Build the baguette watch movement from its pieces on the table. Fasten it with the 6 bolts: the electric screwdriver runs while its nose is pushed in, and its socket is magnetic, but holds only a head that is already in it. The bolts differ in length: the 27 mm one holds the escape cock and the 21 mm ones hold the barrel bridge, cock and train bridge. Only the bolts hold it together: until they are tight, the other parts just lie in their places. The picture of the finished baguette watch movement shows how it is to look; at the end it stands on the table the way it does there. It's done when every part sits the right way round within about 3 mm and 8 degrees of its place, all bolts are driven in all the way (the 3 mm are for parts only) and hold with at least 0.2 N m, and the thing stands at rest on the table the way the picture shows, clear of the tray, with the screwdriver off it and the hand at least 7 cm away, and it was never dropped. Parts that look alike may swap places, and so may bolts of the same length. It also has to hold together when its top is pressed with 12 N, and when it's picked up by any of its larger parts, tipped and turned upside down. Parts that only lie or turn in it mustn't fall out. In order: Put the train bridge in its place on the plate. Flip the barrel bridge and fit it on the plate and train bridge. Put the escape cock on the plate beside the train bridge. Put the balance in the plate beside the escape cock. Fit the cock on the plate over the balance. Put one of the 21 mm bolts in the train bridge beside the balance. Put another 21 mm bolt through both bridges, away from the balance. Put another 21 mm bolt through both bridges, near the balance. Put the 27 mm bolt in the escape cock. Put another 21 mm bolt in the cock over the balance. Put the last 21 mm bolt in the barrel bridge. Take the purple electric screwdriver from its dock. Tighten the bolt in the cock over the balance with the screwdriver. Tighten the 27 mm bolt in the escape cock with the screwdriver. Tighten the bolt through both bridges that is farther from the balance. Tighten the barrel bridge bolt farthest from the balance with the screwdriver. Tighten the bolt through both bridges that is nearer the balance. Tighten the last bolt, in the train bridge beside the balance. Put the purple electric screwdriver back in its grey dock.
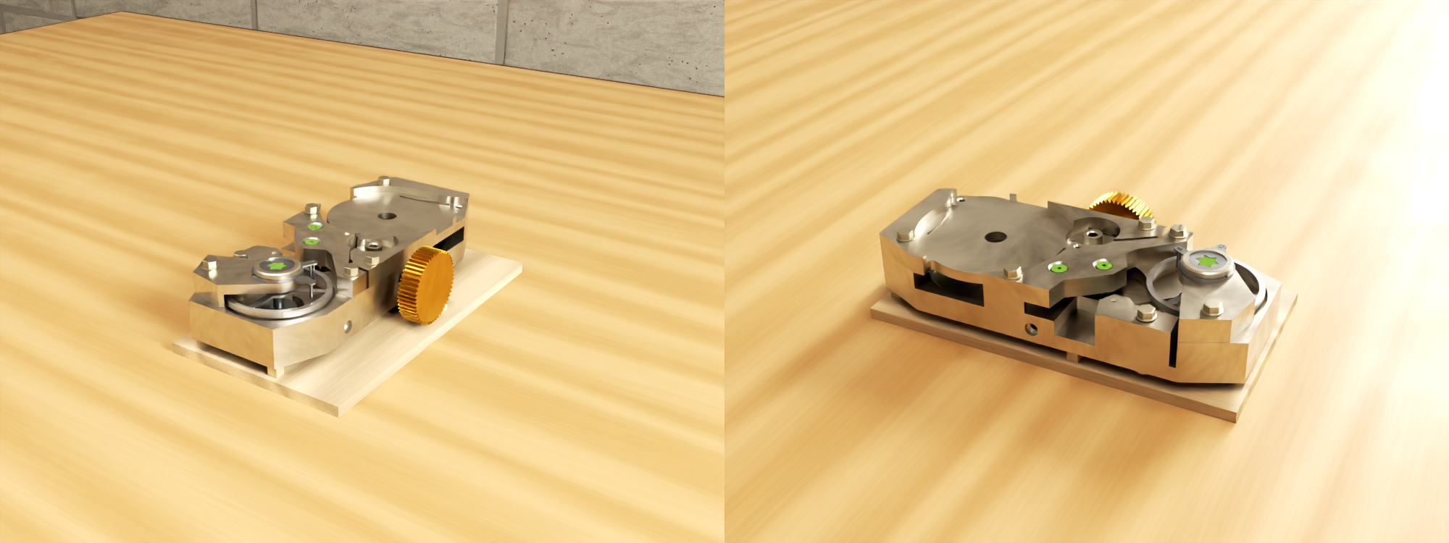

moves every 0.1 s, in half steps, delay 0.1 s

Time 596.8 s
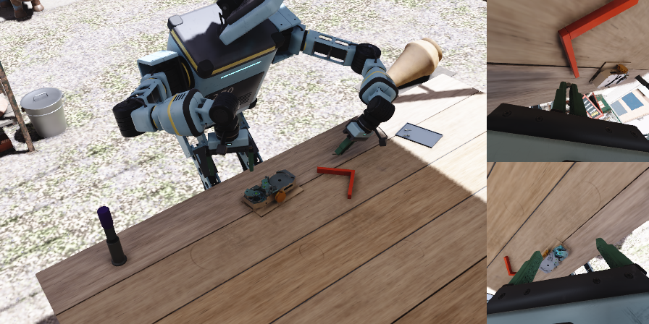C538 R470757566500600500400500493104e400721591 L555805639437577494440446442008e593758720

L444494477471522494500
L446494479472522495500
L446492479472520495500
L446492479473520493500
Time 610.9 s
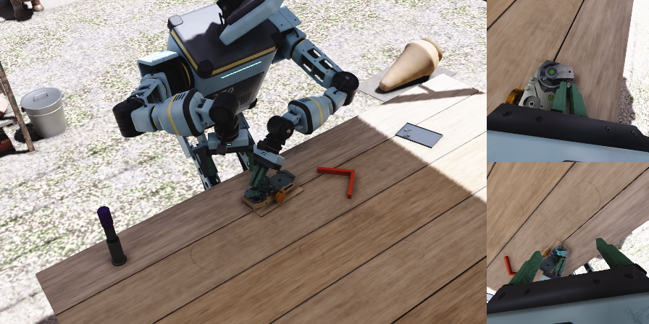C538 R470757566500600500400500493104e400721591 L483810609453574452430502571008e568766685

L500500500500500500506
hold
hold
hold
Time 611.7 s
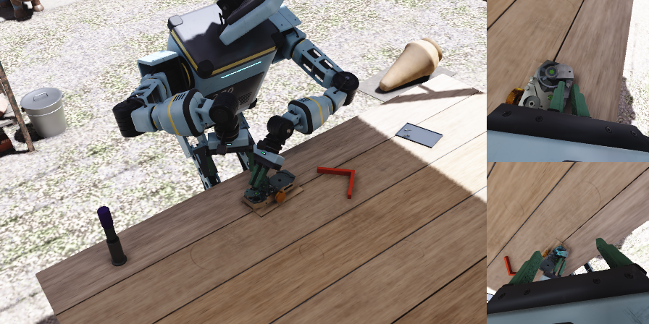C538 R470757566500600500400500493104e400721591 L483809609453574452430502572014e569766685

L510462509
L509460511500500500504
L509468506
L505480503
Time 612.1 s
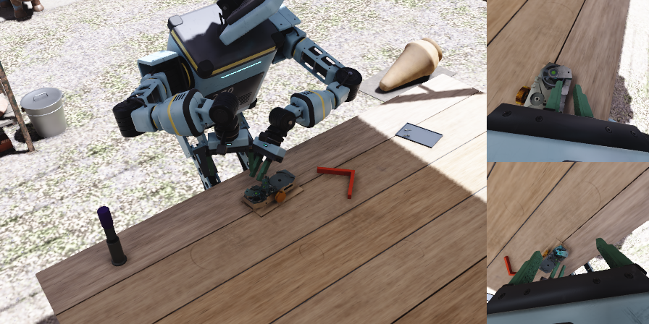C538 R470757566500600500400500493104e400721591 L485801611453574452430502571022e571762686

hold
hold
L500500500
hold
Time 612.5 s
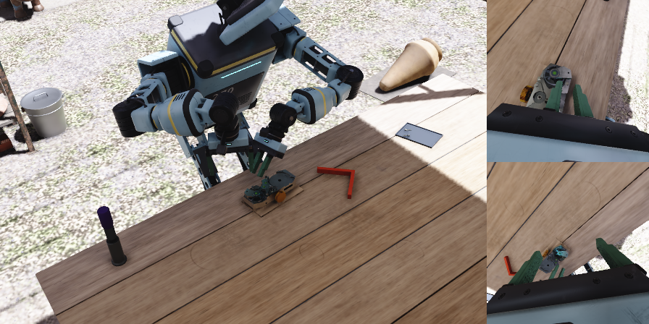C538 R470757566500600500400500493104e400721591 L486800611453574452430502571022e572761686

hold
hold
hold
hold
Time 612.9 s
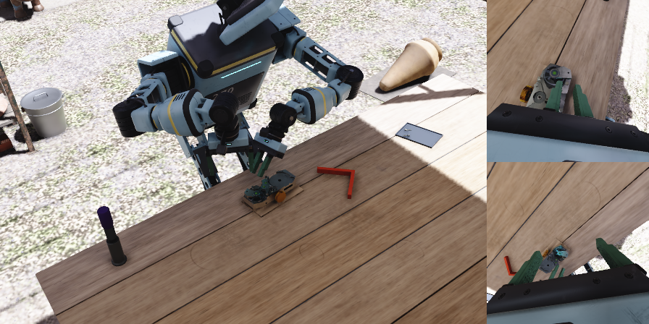C538 R470757566500600500400500493104e400721591 L486799611453574452430502571022e572761686

hold
hold
hold
hold
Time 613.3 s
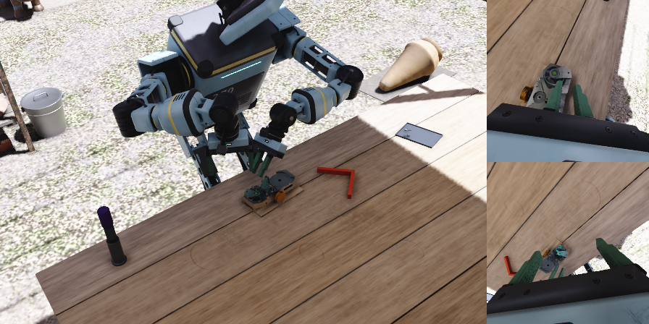C538 R470757566500600500400500493104e400721591 L486799611453574452430502571022e572761686

hold
hold
hold
hold
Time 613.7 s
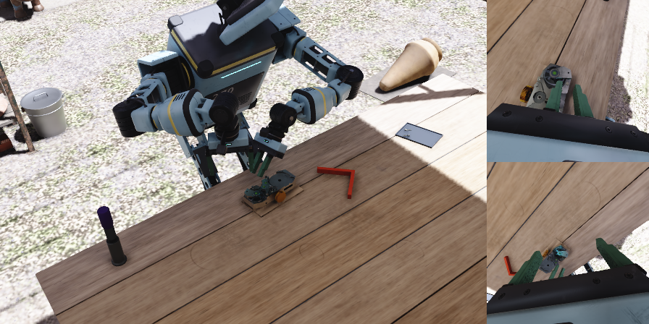C538 R470757566500600500400500493104e400721591 L486799611453574452430502571022e572761686

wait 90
L502500501
L512502508499500496500
L529504516501502490500
L549506526501504482500e528474520
L569506535500504475500
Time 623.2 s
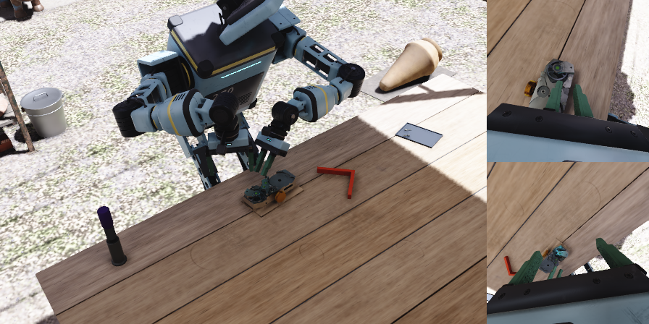C538 R470757566500600500400500493104e400721591 L492800615458577452431507572022e575758689

L584508543500504471500
L591510547502506469500
L593508548503508468500e540460544
L591508547503508466504
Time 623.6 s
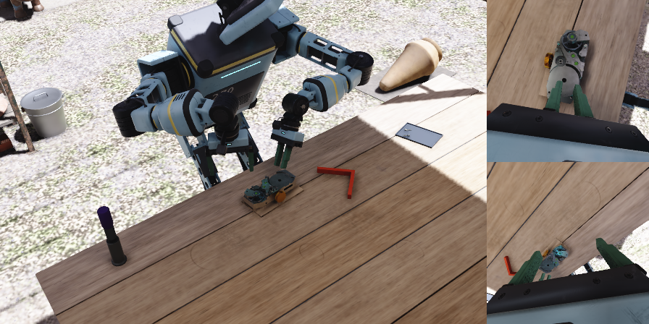C538 R470757566500600500400500493104e400721591 L511802625475585454438522575022e585751699

L593506546505506466500
L595506546506506469497
L597506547506508469500e528468551
L595508548509508467500
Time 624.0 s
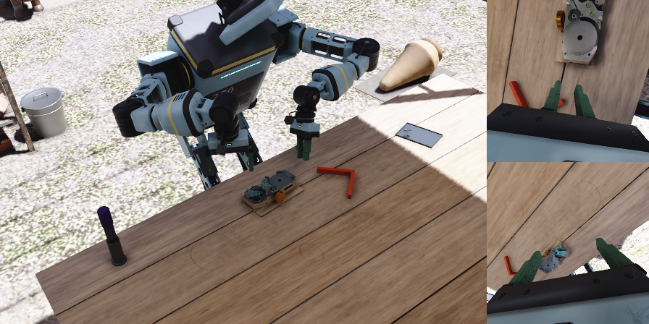C538 R470757566500600500400500493104e400721591 L532803635494591458450534580026e592744710

L592508550509508467500
L592506550508508469503
L594506550510508470500e517478552
L592508550513508468500
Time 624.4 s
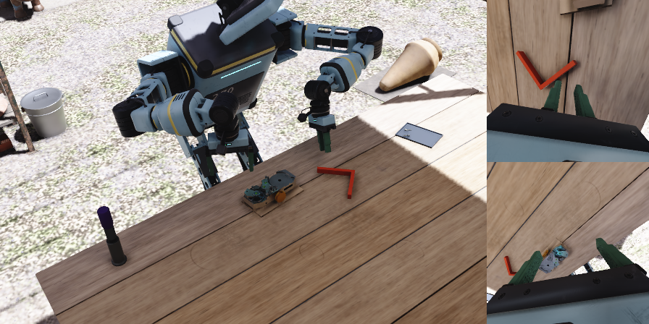C538 R470757566500600500400500493104e400721591 L553805647514592464464538585029e596739722

L593506548513508468496
L595504546514508471500
L595504546514508471500e507486550
L595504548514508471500
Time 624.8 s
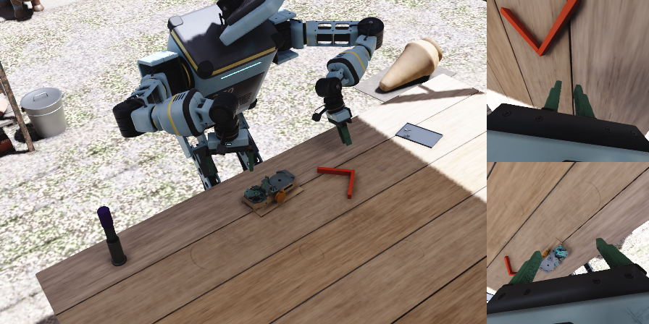C538 R470757566500600500400500493104e400721591 L574806657533590472478536591025e599737734

L592504550516506471500
L592504552518506472500
L592502550518506472500e501494544
Re500502500 L592502550518506472504
